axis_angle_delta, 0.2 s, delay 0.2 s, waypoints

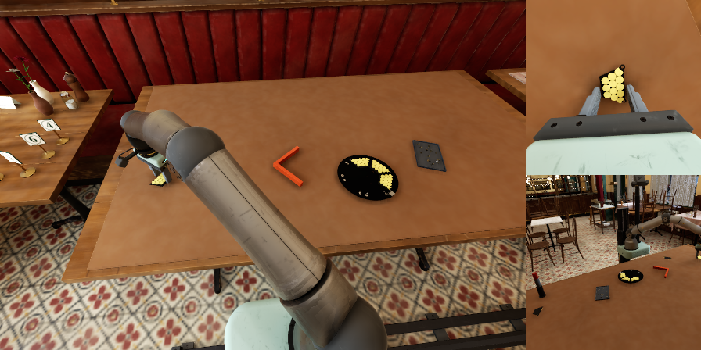R 572 429 16, 0 0 -100, 62 78 0, 48. Base. Camera 9 141 652, 63 -7 -77, -12 -99 0

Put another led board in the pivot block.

position: 0.0 0.0 0.0; rotation: 0.03 -0.01 1.00 0.5; gripper: 4.2
base: 0.0 0.0 0.0
